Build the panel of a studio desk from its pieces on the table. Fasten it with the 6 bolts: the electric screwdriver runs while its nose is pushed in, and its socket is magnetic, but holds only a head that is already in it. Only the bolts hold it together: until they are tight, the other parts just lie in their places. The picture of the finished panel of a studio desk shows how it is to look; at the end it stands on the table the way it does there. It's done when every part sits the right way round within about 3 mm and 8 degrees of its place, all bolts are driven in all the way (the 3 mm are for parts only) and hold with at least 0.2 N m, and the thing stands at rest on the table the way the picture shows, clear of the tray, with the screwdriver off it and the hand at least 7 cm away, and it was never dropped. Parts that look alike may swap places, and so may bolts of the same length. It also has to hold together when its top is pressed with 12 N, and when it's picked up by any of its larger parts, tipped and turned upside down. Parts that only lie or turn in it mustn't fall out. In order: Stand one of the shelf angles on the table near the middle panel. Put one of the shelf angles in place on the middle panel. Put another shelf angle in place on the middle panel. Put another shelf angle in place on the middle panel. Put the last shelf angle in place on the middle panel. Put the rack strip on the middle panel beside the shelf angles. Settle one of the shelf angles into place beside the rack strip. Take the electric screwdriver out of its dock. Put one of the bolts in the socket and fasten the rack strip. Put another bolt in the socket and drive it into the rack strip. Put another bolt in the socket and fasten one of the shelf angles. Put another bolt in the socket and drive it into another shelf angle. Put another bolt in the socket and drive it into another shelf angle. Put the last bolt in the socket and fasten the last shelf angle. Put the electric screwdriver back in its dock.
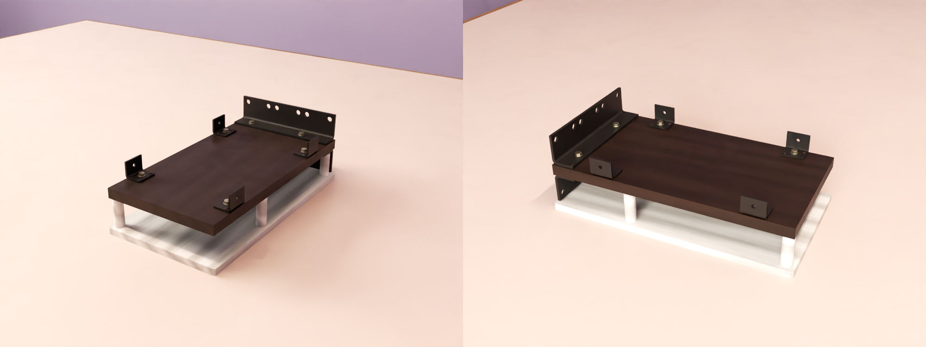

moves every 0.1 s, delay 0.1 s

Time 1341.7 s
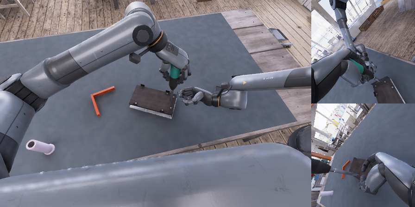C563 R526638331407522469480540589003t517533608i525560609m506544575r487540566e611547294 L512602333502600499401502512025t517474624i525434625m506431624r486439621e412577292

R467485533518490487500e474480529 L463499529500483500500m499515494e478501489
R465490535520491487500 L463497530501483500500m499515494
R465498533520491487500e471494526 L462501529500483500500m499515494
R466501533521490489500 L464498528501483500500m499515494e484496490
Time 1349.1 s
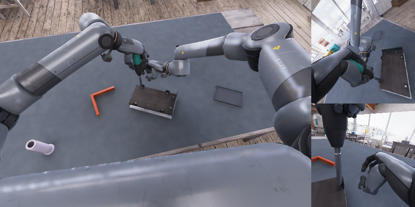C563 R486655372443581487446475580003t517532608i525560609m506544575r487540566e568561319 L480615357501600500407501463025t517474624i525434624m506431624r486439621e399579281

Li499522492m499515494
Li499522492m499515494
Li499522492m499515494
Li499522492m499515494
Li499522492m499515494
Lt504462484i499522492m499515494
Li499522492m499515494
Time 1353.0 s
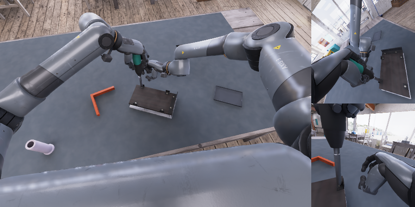C563 R486655372443581487446474580003t517532608i525560609m506544575r487540566e568560319 L480614357501600500407501463025t517473624i525433624m506431625r486439621e400581280

L500495500i499522492m499516494
L500498500i499522492m499516494
L501500499i499522492m499516494
L501501499i499522492m499516494
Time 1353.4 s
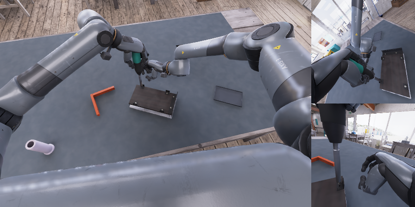C563 R486655372443581487446474580003t517532608i525560609m506544575r487540566e568560319 L480613357501600500407501463025t517473624i525433624m506431625r486439621e400581281

Li499522492m499516494
Li499522492m499516494
Li499522492m499516494
Li499522492m499516493
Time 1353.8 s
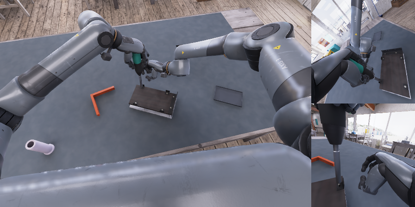C563 R486655372443581487446474580003t517532608i525560609m506544575r487540566e568560319 L480613357501600500407501463025t517473624i525433624m506431625r486439621e400581281

Li499522492m499516493
Li499522492m499516494
Li499522492m499516494
Li499522492m499516494
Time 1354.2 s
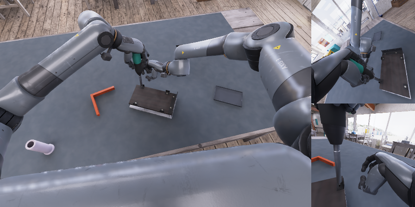C563 R486655372443581487446474580003t517532608i525560609m506544575r487540566e568560319 L480613357501600500407501463025t517473624i525433624m506431624r486439621e400581281

Li499522492m499516494
Li499522492m499516494
Li499522492m499516494
Li499522492m499516494
Li499522492m499516494
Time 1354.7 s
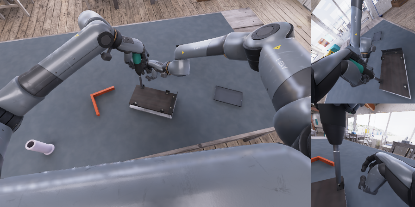C563 R486655372443581487446474580003t517532608i525560609m506544575r487540566e568560319 L480613357501600500407501463025t517473624i525433624m506431625r486439621e400581281

Li499522492m499516493
Li499522492m499516493
Li499522492m499516494
Li499522492m499516494
Li499522492m499516494
Li499522492m499516494
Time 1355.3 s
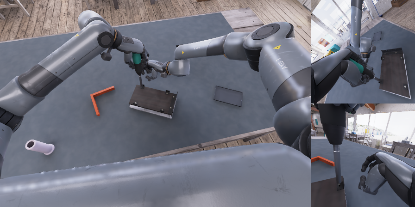C563 R486655372443581487446474580003t517532608i525560609m506544575r487540566e568560319 L480613357501600500407501463025t517473624i525433624m506431624r486439621e400581281

Li499522492m499516493
Li499522492m499516493
Li499522492m499516493
Li499522492m499516494
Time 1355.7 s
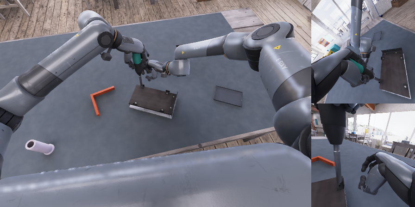C563 R486655372443581487446474580003t517532608i525560609m506544575r487540566e568560319 L480613357501600500407501463025t518473624i525433624m506431624r486439621e400581281

Li499522492m499516494
Li499522492m499516494
Li499522492m499516493
Li499522492m499516493
